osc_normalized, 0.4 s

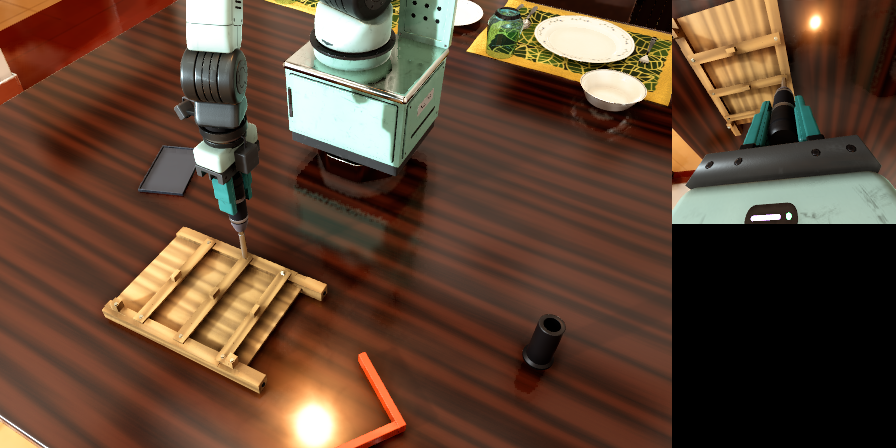R 396 -29 172, 0 0 -100, -100 -1 0, 31. Camera 919 451 813, -61 -34 -71, -49 87 0

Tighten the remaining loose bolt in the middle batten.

[-0.003, 0.004, -0.020, 0.000, 0.000, 0.000, 1.00]
